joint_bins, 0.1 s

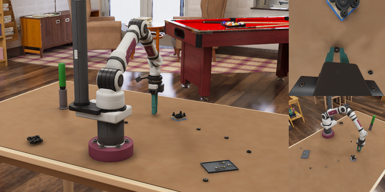R joints -6 54 82 -14 52 72, 476 52 23, 0 0 -100, -98 -18 0, 16. Camera -1351 -843 701, 85 44 -28, 46 -89 1

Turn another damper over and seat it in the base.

135 126 123 130 138 116 1
